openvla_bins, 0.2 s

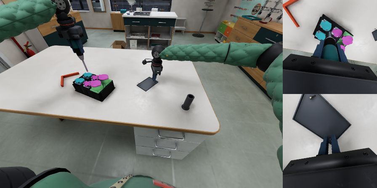R 97 -116 796, -5 69 73, -13 -73 68, 11. L -365 -253 603, 0 69 72, 99 9 -8, 36. Base. Camera 528, 0 -70 -72

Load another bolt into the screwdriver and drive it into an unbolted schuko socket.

129 133 134 127 130 123 25 118 137 135 128 128 128 68 128 128 128
